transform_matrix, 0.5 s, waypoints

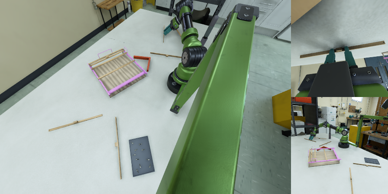R 320 -487 19, 62 26 -74, -38 92 1, 31. Camera 12 444 528, 23 -41 -88, -87 -49 0
matrix: -0.685 -0.384 0.620 0.320 -0.280 0.923 0.262 -0.487 -0.673 0.006 -0.740 0.019; gripper: 0.031

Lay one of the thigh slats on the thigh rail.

matrix: -0.684 -0.383 0.620 0.320 -0.280 0.924 0.261 -0.487 -0.673 0.005 -0.740 0.019; gripper: 0.000
